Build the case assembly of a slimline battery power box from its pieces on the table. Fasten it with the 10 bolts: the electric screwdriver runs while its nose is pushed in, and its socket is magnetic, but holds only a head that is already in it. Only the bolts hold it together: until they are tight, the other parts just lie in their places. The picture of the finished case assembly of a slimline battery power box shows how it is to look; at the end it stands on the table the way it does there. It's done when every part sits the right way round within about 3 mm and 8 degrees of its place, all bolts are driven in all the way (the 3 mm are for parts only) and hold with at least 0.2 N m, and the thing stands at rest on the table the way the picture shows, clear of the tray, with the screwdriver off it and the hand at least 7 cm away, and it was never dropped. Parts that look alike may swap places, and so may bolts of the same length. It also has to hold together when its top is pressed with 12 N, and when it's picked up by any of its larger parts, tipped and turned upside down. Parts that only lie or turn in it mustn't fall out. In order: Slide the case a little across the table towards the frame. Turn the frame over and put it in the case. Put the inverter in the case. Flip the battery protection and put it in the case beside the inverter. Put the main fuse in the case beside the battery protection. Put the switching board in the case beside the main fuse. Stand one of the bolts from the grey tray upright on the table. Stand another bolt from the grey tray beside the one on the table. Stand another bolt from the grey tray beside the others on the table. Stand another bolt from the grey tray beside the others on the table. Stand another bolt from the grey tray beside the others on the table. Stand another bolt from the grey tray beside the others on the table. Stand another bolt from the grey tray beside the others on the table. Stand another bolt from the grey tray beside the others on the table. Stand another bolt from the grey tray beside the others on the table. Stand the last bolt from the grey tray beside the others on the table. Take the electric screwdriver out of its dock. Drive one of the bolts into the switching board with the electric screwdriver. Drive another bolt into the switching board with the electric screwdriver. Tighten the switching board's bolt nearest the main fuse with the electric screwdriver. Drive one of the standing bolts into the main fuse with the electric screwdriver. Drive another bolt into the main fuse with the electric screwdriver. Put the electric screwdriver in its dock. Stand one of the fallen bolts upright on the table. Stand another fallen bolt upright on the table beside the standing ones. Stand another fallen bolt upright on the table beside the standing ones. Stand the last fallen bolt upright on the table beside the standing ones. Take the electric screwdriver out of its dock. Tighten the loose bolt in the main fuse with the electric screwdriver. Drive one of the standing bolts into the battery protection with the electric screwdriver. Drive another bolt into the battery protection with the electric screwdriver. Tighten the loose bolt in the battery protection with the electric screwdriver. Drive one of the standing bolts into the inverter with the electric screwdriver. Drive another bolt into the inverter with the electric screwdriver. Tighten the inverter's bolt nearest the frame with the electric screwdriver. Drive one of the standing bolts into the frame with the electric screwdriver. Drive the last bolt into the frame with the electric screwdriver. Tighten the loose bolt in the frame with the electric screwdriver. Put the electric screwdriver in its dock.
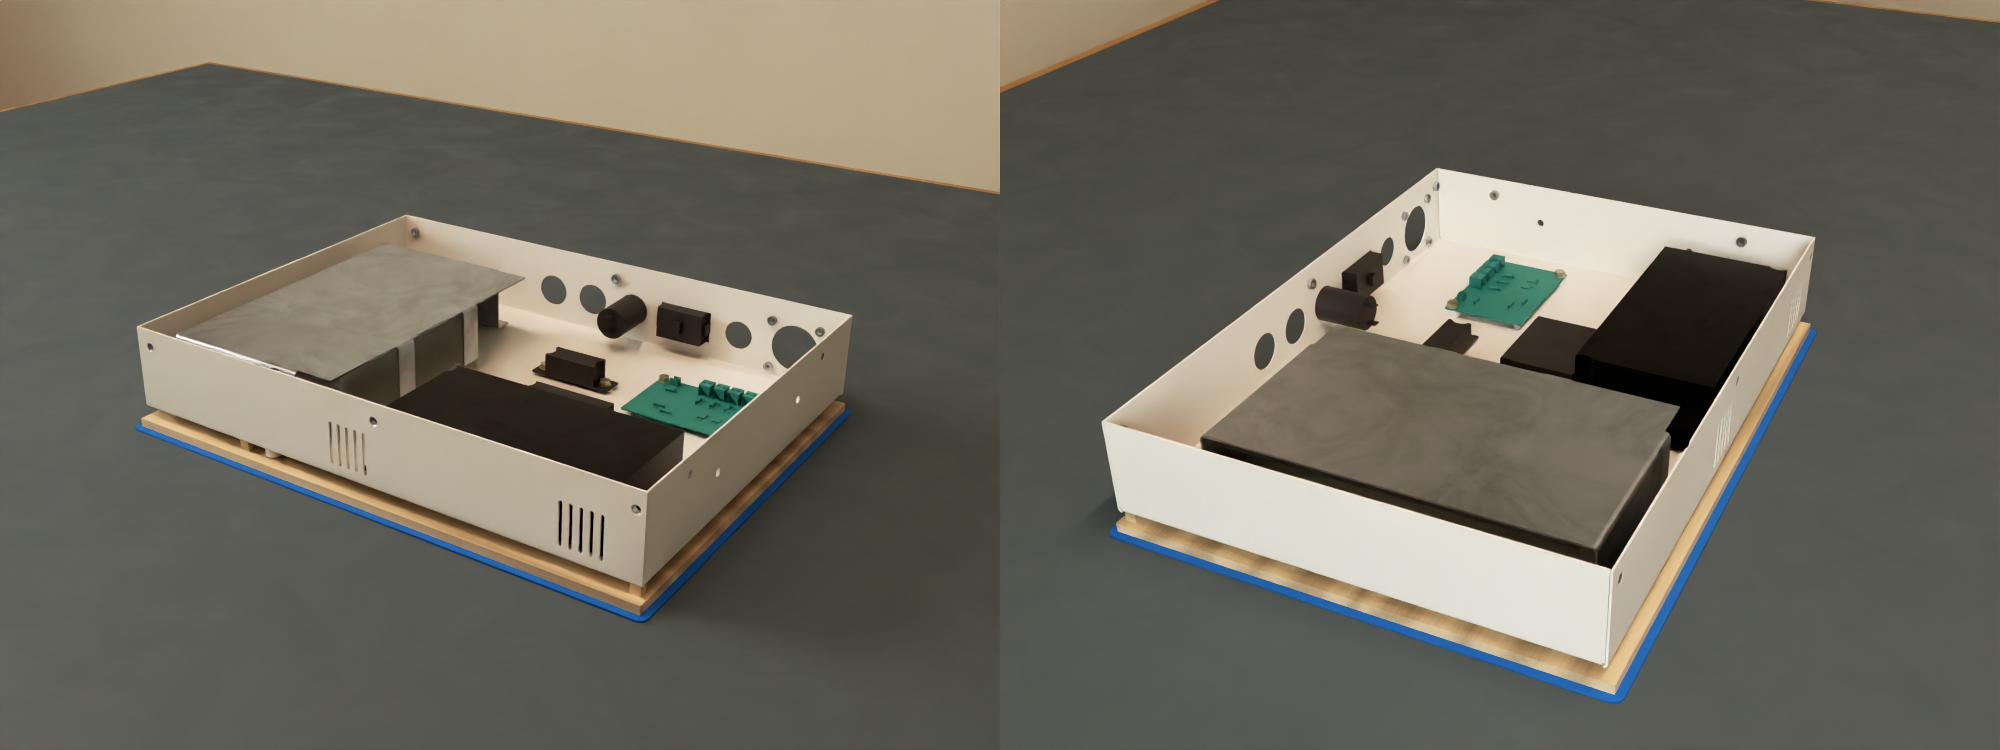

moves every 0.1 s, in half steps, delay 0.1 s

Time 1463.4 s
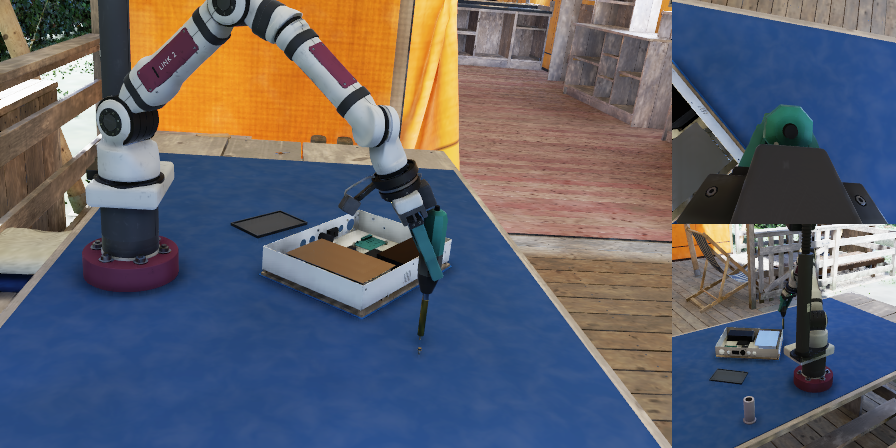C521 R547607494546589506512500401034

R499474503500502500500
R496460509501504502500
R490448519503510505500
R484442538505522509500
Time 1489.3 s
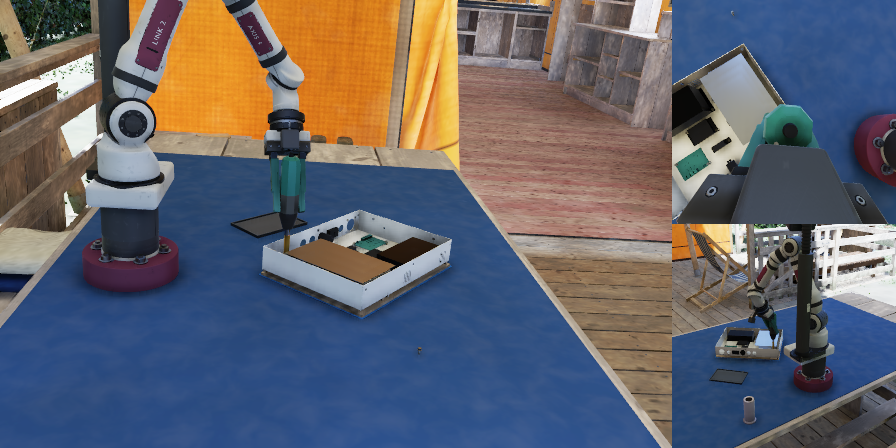C521 R486606545512588454403500477034

hold
hold
hold
R502504499
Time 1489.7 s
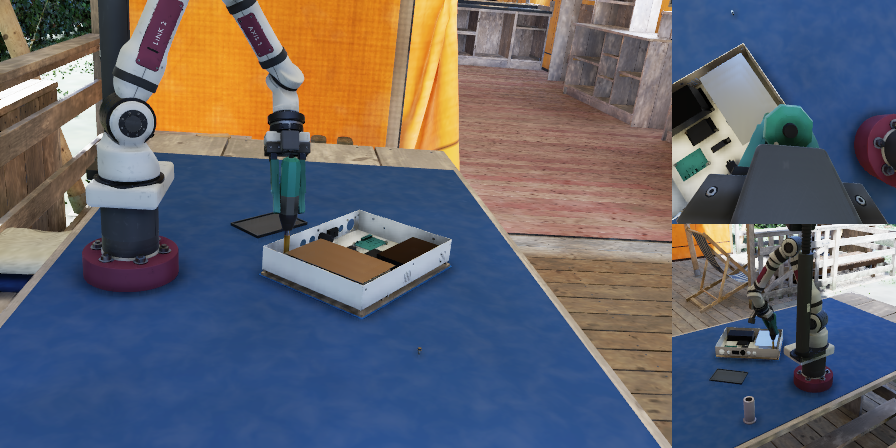C521 R486606546512588454403500476034

hold
hold
R499504498
hold
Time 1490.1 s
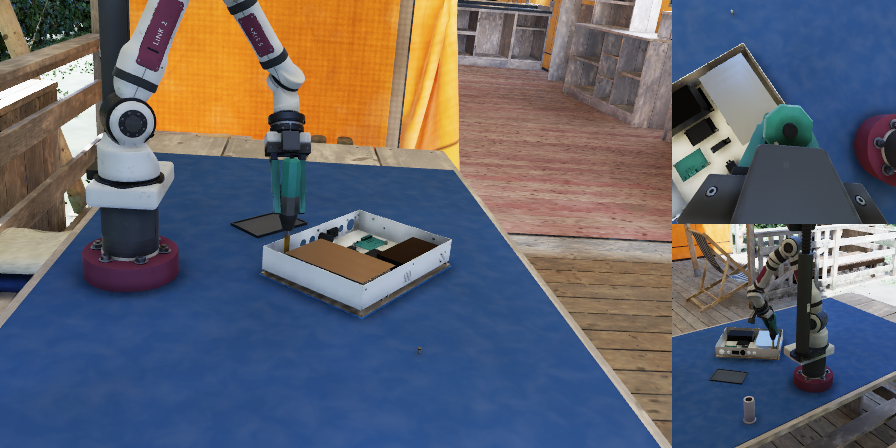C521 R486606545511588454403500477034

hold
hold
hold
R500502500
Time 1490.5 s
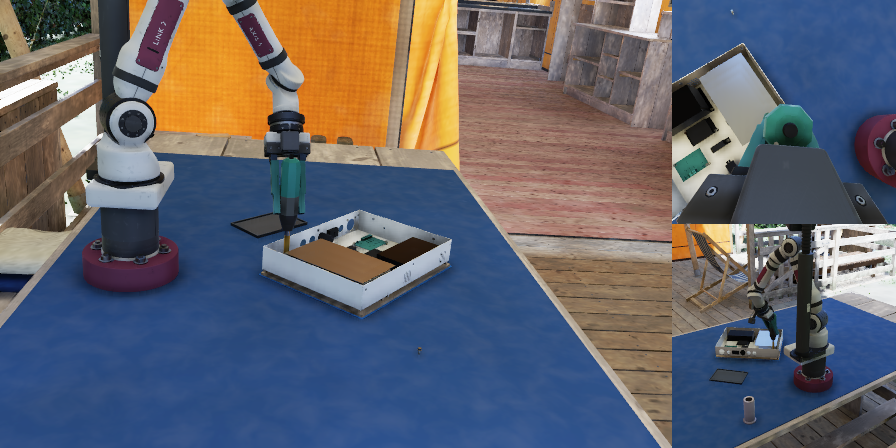C521 R486607545512588454403500476034

R500498500
R500496500
R500498500
hold
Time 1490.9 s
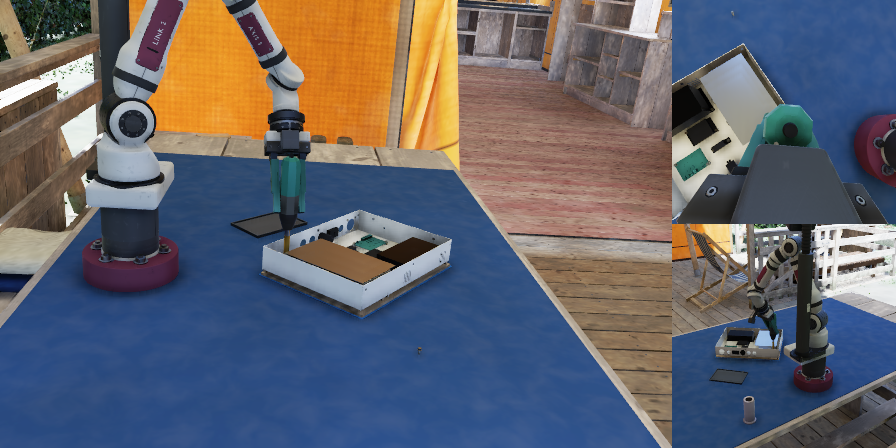C521 R486606545512588454403500476034

R500498500
hold
hold
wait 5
R500502500
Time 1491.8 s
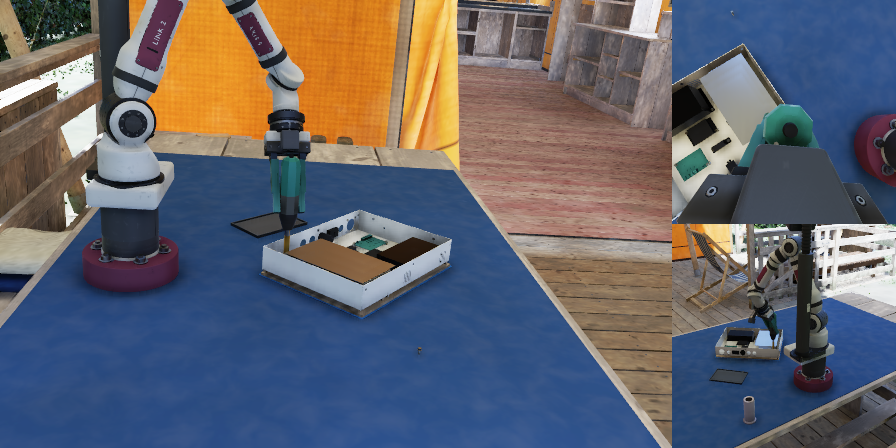C521 R486606545512588454403500477034

R500504500
R500506500
hold
hold
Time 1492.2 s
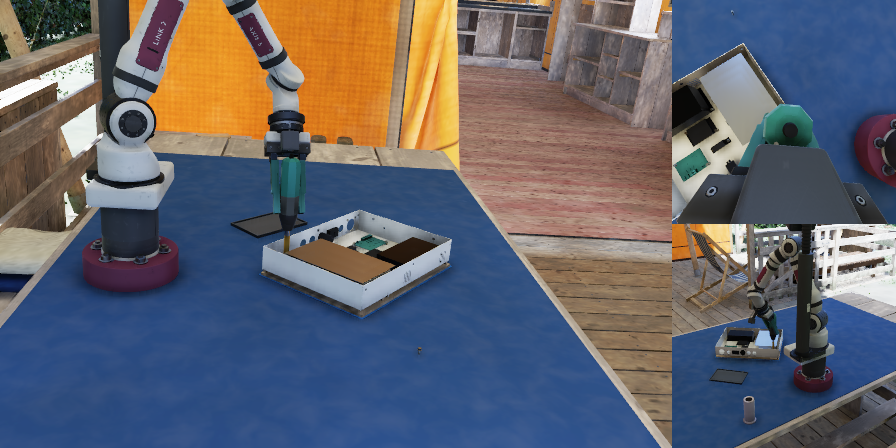C521 R486607545512588454403500477034

hold
hold
hold
hold
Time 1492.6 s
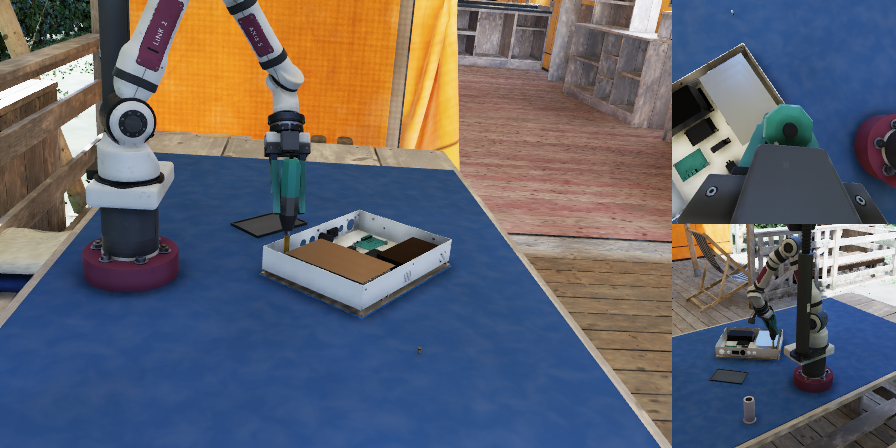C521 R486607545512588454403500476034

hold
hold
hold
hold
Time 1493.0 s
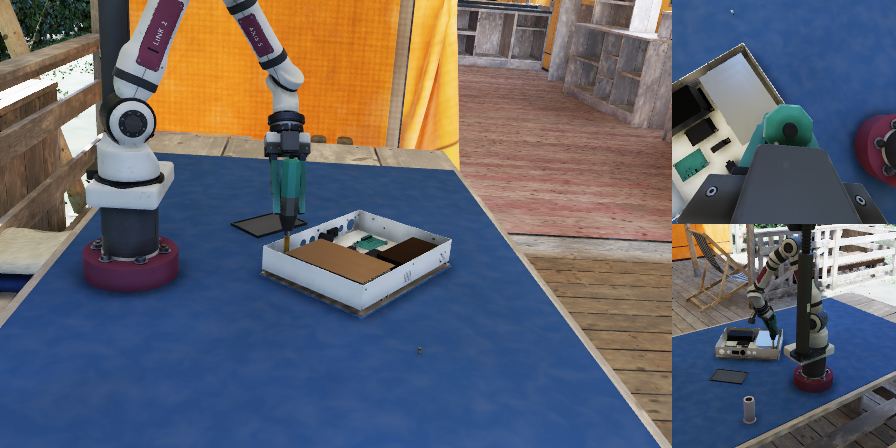C521 R486607545512588454403500476034

hold
hold
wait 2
R502500499
R500498500
